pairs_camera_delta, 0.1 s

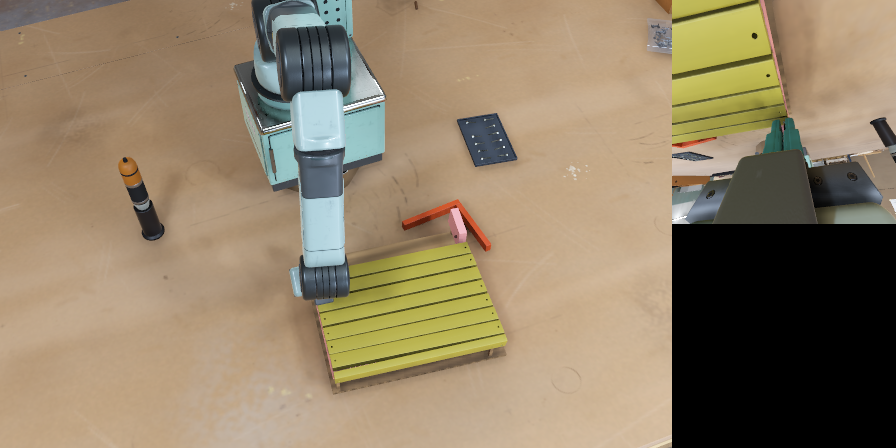R -37 100 1368, -9 9 99, -98 20 -10, 6. Camera 1219, -5 -62 -78

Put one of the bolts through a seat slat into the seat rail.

position x=+0 y=+1 z=+2 rotation rx=-0.1 ry=-0.1 rz=-0.1 grip=-1
